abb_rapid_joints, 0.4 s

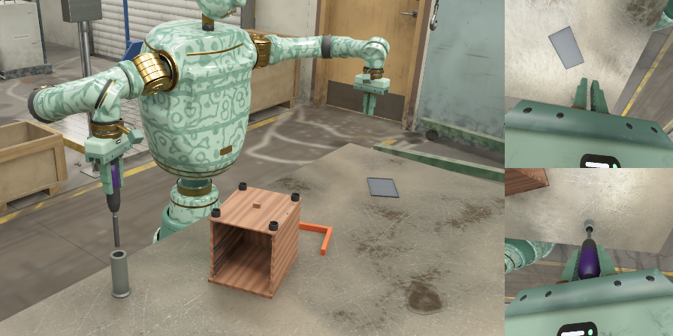R joints 139 100 -115 100 -144 135 -70, 336 -578 292, 2 0 -100, 34 -94 0, 30. L joints 92 75 -78 105 -131 120 -100, 440 415 265, 0 0 -100, -100 0 0, 8. Torso joints 321. Base. Camera 1248 -1213 809, -58 71 -40, 77 64 3
T_ROB_R: MoveAbsJ [139.4,99.6,-114.6,99.7,-143.9,135.4,-69.5], vmax, fine, tool0;
T_ROB_R: g_MoveTo 30.2;
T_ROB_L: MoveAbsJ [92.2,74.5,-77.6,105.1,-130.7,120.5,-100.4], vmax, fine, tool0;
T_ROB_L: g_MoveTo 8.5;
Set_torso [321.3];
Set_base [0.0,0.0,0.0];

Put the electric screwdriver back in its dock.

T_ROB_R: MoveAbsJ [138.9,101.2,-119.9,100.4,-139.2,125.6,-63.7], vmax, fine, tool0;
T_ROB_R: g_MoveTo 20.8;
T_ROB_L: g_MoveTo 9.2;
